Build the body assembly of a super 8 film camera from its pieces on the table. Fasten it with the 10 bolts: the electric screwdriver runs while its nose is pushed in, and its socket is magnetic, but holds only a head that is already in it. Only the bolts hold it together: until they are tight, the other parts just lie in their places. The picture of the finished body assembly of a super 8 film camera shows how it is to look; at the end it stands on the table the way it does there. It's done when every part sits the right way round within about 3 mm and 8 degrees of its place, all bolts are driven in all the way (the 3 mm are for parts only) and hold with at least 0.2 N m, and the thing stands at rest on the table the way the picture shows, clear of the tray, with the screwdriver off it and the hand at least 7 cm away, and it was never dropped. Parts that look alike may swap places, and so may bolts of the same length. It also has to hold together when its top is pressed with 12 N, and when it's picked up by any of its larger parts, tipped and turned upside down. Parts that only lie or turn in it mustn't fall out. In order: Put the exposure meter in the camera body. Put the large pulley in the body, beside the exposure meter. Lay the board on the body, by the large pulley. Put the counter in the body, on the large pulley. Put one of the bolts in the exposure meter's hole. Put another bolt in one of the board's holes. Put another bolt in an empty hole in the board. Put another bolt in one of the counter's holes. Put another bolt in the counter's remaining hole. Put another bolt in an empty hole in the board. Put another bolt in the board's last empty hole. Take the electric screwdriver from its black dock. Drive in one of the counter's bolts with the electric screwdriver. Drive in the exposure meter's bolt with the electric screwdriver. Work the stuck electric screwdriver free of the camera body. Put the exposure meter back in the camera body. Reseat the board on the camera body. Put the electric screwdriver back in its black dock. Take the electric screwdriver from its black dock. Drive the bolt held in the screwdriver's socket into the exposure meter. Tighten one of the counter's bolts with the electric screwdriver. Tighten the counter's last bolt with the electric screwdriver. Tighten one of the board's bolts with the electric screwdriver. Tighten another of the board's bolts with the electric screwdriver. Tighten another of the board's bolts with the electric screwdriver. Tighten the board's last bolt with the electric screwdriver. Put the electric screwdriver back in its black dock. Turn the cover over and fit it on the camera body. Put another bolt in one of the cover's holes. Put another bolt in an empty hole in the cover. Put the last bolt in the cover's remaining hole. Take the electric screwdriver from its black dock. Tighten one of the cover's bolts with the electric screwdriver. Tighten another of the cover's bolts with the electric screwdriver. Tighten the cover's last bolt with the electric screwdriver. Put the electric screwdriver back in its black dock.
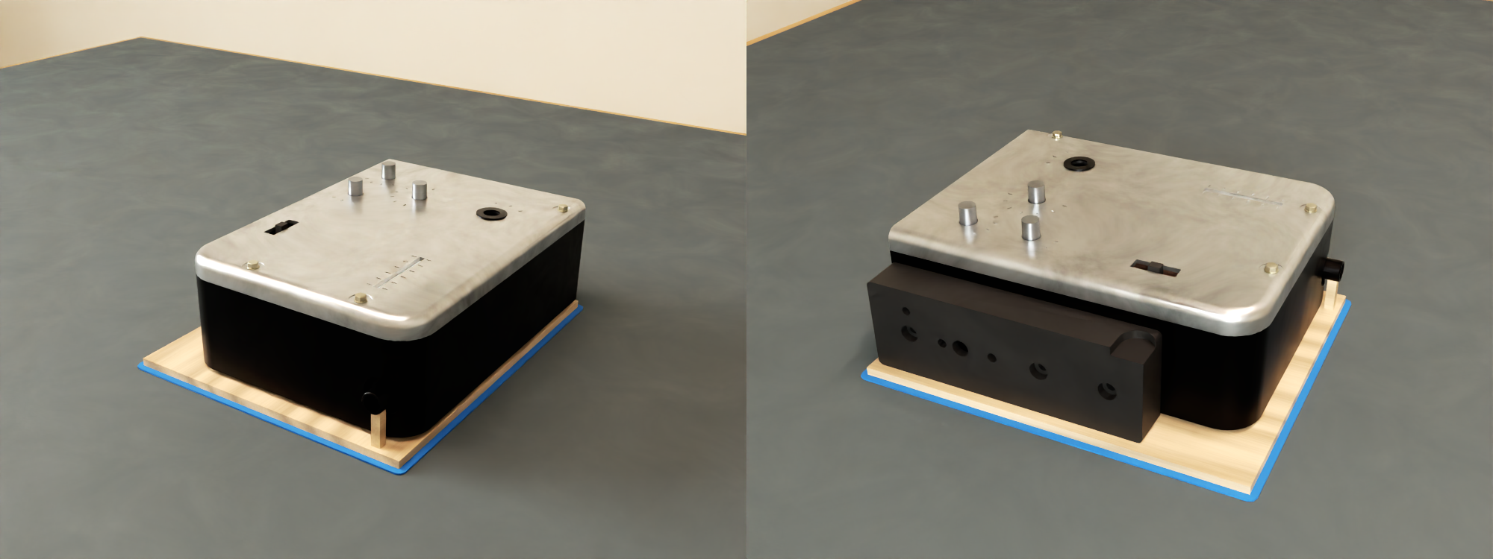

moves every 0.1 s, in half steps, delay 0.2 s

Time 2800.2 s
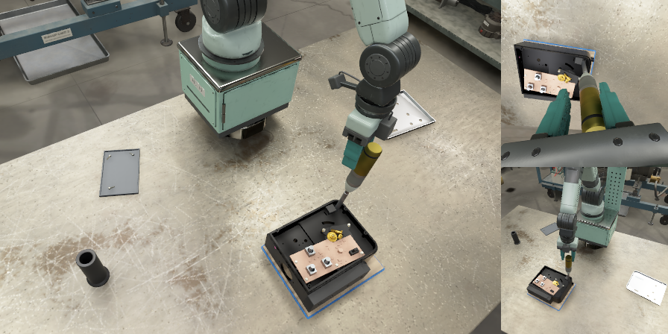C553 R565648368505600492564504577042e524531415

hold
hold
hold
hold
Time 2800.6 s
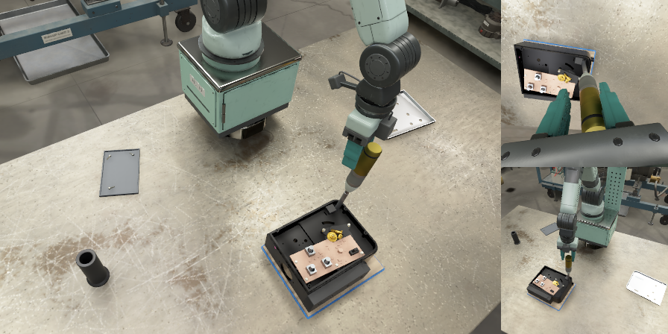C553 R565648368505600492564504577042e524531415

hold
R500502500
R502504499501500502500
R503506498500500504500
